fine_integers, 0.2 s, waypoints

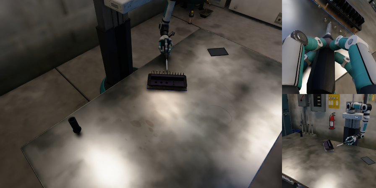R 414 87 61, 65 -68 -34, -76 -58 -30, 26, tips 0 -22 143, 14 -5 143, 4 17 142, -18 15 144, -25 -11 145. Base. Camera 1103 -917 973, -45 47 -76, 73 69 -1
41415,8672,6070,20013,-12646,16209,2590,0,-2173,14268,1449,-504,14275,447,1672,14207,-1819,1537,14448,-2460,-1107,14492,0,0,0

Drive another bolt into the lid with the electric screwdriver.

42152,7816,6216,20088,-12651,16204,1070,0,193,12655,-1552,395,11874,-853,-1238,11886,391,-1661,11448,1238,688,11396,-3,1,1
